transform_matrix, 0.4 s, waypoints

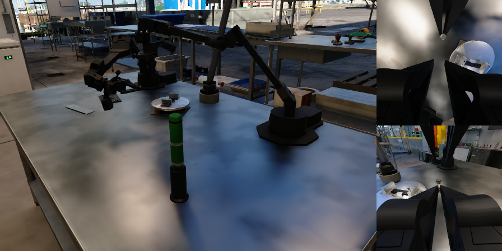R 394 -5 140, -67 72 -20, 71 69 11, 3. L 359 34 185, -1 0 -100, -71 -71 0, 17. Camera 915 945 438, -58 -71 -40, -77 64 -3
right matrix: -0.214 0.714 -0.667 0.394 0.071 0.692 0.718 -0.005 0.974 0.107 -0.198 0.140; gripper: 0.003
left matrix: 0.708 -0.706 -0.006 0.359 -0.706 -0.708 0.002 0.034 -0.005 0.002 -1.000 0.185; gripper: 0.017

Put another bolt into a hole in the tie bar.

right matrix: -0.099 0.709 -0.698 0.368 0.097 0.705 0.702 0.023 0.990 0.002 -0.139 0.147; gripper: 0.000
left matrix: 0.708 -0.707 -0.005 0.359 -0.707 -0.708 0.003 0.034 -0.005 0.002 -1.000 0.185
